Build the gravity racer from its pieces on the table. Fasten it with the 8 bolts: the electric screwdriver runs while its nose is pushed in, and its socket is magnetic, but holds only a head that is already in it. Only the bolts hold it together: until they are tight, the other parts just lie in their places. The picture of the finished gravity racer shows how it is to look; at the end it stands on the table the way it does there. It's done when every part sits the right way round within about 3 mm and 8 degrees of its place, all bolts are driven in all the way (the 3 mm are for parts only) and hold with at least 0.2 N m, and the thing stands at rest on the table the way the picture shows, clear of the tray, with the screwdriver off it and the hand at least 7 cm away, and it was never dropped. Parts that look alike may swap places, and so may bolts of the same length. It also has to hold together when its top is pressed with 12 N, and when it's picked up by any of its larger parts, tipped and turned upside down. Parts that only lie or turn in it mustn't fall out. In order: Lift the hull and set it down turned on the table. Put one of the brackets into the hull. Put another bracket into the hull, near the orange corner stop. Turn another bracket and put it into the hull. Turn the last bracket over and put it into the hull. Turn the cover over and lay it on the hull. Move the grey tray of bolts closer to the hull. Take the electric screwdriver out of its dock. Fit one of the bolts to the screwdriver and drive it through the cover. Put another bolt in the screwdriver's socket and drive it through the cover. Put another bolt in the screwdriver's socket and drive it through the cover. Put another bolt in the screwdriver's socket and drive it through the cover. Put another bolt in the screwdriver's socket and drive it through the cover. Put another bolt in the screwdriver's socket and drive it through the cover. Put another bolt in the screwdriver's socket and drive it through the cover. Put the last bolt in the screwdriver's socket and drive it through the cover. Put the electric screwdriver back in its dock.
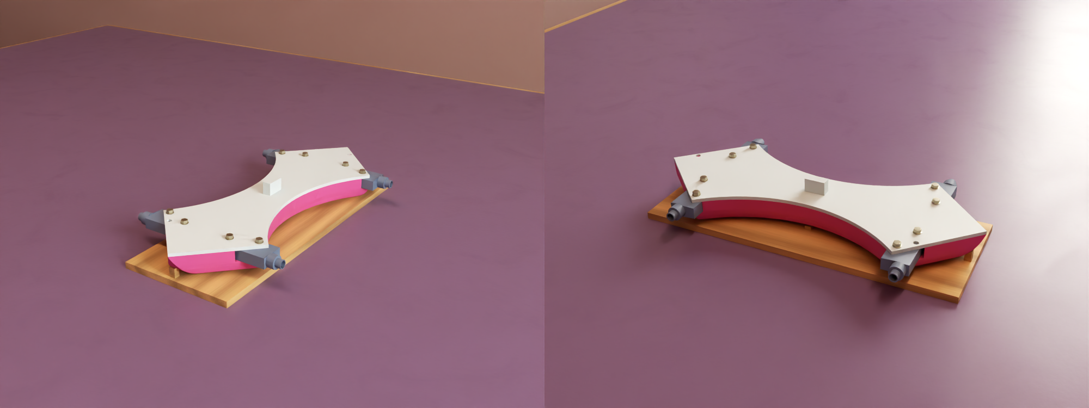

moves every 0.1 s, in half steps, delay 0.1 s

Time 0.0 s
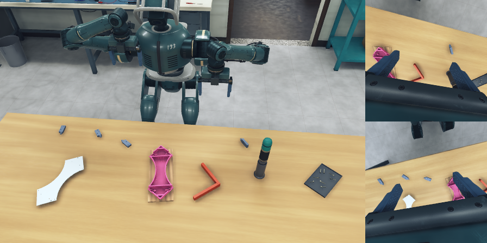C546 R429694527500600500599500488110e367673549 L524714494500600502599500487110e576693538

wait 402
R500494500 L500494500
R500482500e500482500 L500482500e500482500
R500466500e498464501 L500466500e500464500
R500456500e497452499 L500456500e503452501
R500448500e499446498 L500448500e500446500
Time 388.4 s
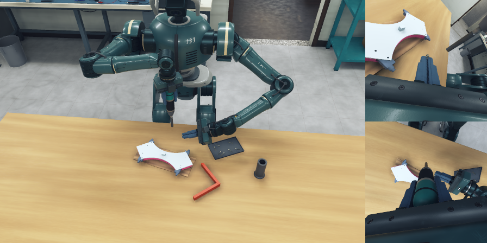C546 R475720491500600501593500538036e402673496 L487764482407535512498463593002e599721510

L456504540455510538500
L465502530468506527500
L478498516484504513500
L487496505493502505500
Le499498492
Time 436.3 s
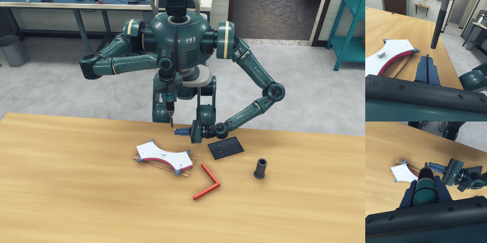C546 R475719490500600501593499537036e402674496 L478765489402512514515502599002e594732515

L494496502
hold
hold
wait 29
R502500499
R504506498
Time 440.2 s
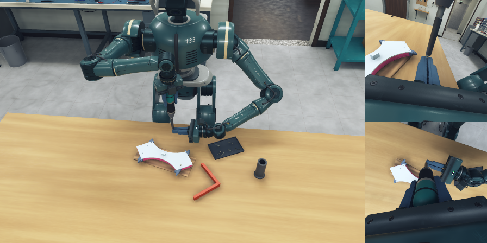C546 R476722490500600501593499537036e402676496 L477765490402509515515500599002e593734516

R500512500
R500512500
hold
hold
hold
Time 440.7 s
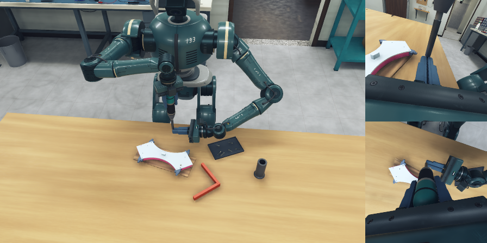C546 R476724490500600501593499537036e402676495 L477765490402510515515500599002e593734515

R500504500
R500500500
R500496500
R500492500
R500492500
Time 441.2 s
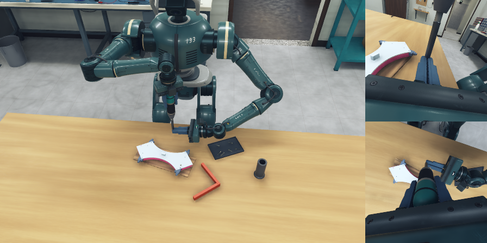C546 R476723490500600501593499537036e402676495 L477765490402509515515500599001e593734515

hold
hold
hold
hold
hold
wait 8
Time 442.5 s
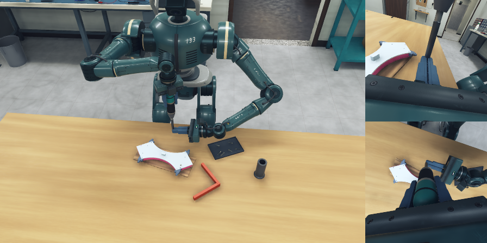C546 R476722490500600501593499537036e402676495 L477764490401509515515500599001e593734516

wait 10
L501500502500500500514
L501500502500500500507
L500500500500500500503
Le501494493
hold
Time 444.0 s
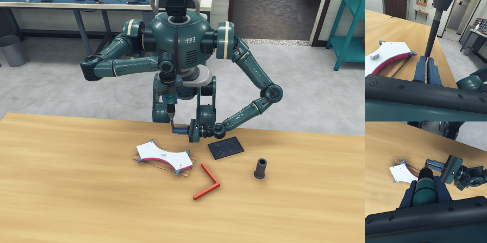C546 R476722490500600501593499537036e402676495 L477765491401509515515500599006e593734516

hold
hold
L504498500
L513498499
R489498494 L517498499
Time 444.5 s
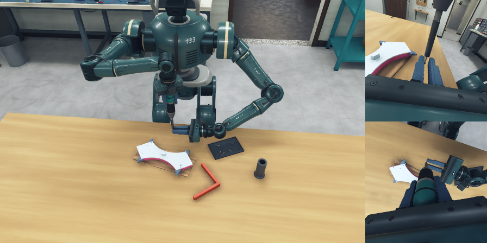C546 R476722490500600501593499537036e402676495 L477764490401509515515500599010e593733515

R472500486 L514500498
R449502478 L504500494498504494500
R431502471 L488498488493510490503
R419504463 L469496478490522482503
R413506459 L455496467485532474497
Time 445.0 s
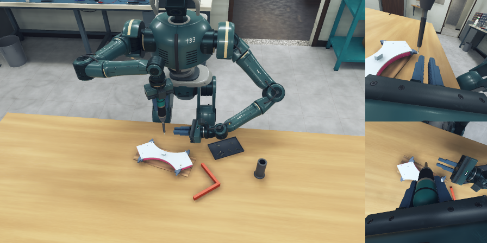C546 R464723484500600501593499537036e393678499 L478764488403514520520502598013e594730513

R421508462 L450498458482540468500
R435510471 L446500455481544465496
R457514481 L447504453481544465500
R479520492 L449510452481546467500
R495518498 L450516454483546470500
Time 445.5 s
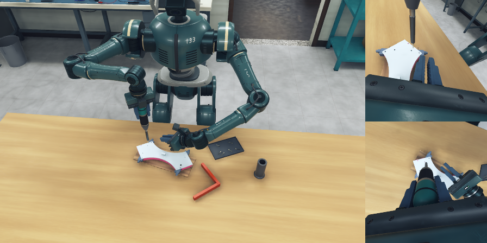C546 R446727476500600501593499537036e380682508 L464764476427547549558506581007e570718487

R499512498 L453520457486542473500
R500504500e497496503 L467522468490530481500
L481526482493518488505e414492502
Re498498501 L492526491498508494500
L497518497
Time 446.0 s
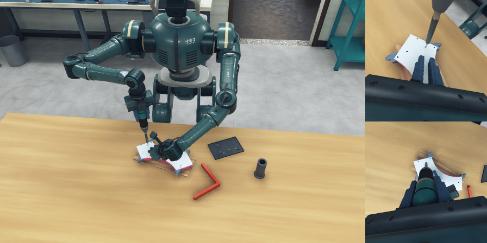C546 R446729476500600501593499537036e380682509 L455769467454563562580500560012e535712480

R501502502500500500500 L500514500500500500497
hold
hold
hold
hold
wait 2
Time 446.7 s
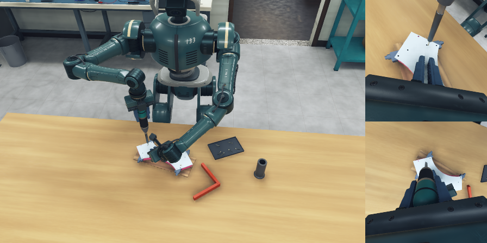C546 R446730476500600501593499537036e380683508 L454772467454563562580500560009e532713481

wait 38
R496496500
R495498498
hold
R500500500
R500500500
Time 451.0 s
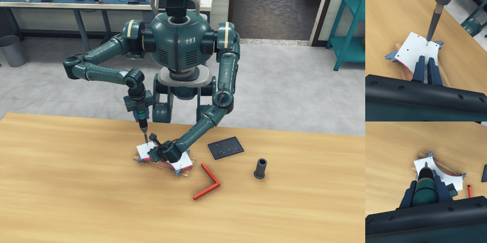C546 R445730476500600501593499537036e379683509 L454772467454563562580500560009e532713481

R500502500
hold
R500500500
R500500500
R498502501
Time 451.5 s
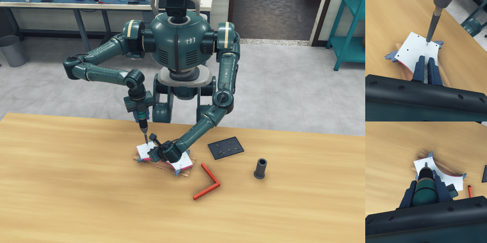C546 R445731476500600501593499537036e379683509 L454772467454563562580500560009e532713481

R498504501
R499506503
R501508502
R500506500
R500504500
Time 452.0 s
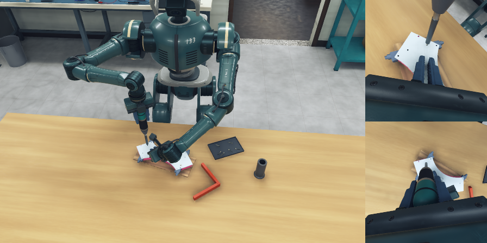C546 R445733476501600501593499537036e379684509 L454772467454563562580500560009e532713481

R500502500
hold
hold
hold
R500498500
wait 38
L500506500
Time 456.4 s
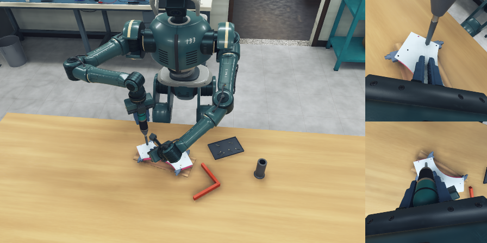C546 R445734476501600501593499537036e379685509 L454772467454563562580500560009e532713481

L500512500
L501512502
L501510502
hold
hold
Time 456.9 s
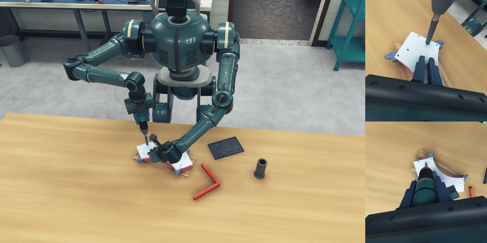C546 R445734476501600501593499537036e379685509 L454772467453563562580501559009e532714481

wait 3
R500500500
R500504500
R500508500
R500510500
R500510500
hold
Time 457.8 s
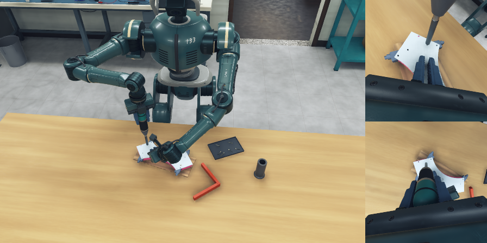C546 R445734476500600500593499537036e379685509 L454772467453563562580501559009e531714481

hold
R499508498
R499510498
hold
hold
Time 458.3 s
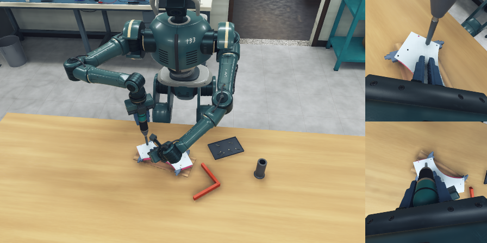C546 R445735476500600501593499537036e379685509 L454772467453563562580501559009e531714481

R498508501
hold
R500510500
R499510498
hold
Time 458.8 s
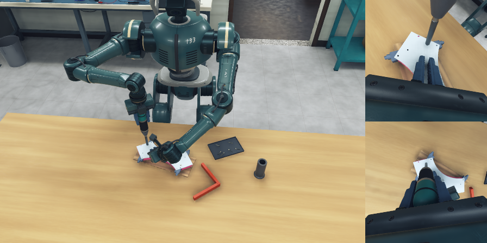C546 R445735476500600500593500537036e379685509 L454772467453563562580501559009e531714481

hold
hold
R500510500
hold
hold
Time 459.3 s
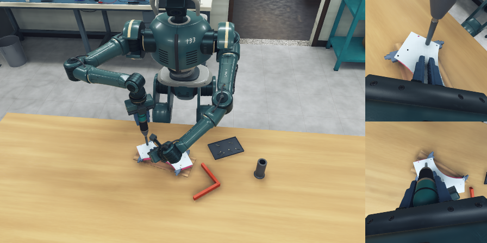C546 R445735476500600500593500537036e379686509 L454772467453563562580501559009e531714481

hold
hold
R497510499
hold
R500510500
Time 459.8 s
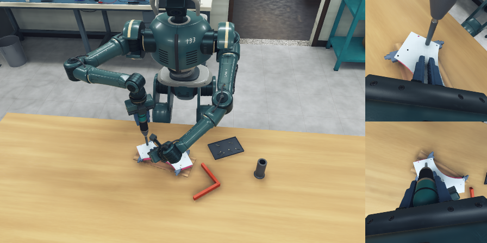C546 R445735476500600500593499537036e379686509 L454772467453563562580501559009e531714481

R500510500
hold
hold
hold
R499510498
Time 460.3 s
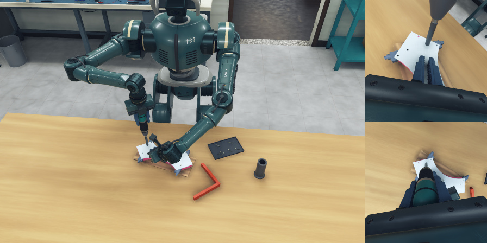C546 R445736476500600500593500537036e379686509 L454772467453563562580501559009e531714481

hold
R500510500
R498510501
hold
hold
